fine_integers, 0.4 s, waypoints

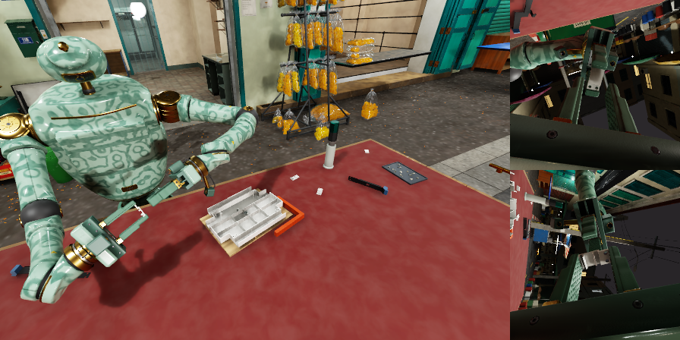R 577 78 212, -33 91 26, -39 -39 84, 35. L 562 121 221, 33 -92 -23, 86 18 48, 28. Base. Camera 1084 188 598, -77 32 -55, 41 91 -5
57730,7810,21158,-7712,16595,23889,3483,56165,12109,22059,14064,11774,-5018,2844,0,0,0

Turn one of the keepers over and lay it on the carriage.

57730,7802,21158,-7713,16591,23892,2490,57189,9571,21230,13938,11490,-5129,2844,-1,0,0
